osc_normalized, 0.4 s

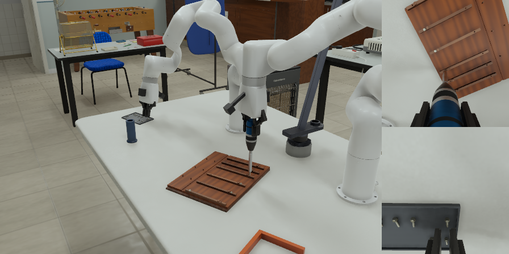R 387 -670 47, 23 9 -97, -33 94 0, 10. L 307 80 211, 0 -1 -100, 0 -100 1, 37. Camera 1018 978 688, -44 -81 -39, -88 48 -3

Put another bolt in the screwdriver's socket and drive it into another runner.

[0.000, 0.000, 0.000, 0.000, 0.000, 0.000, 0.78, -0.001, 0.000, -0.020, 0.000, 0.000, 0.000, 0.38]
